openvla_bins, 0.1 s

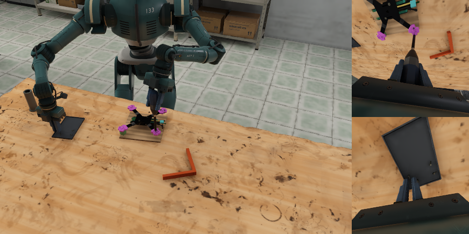R -535 54 1316, 1 77 63, 95 19 -24, 10. L -89 -46 1157, -25 93 28, 83 35 -42, 34. Base. Camera 905, 0 -77 -63

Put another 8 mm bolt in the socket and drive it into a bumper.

128 128 128 128 129 129 23 128 128 128 128 128 128 0 128 128 128
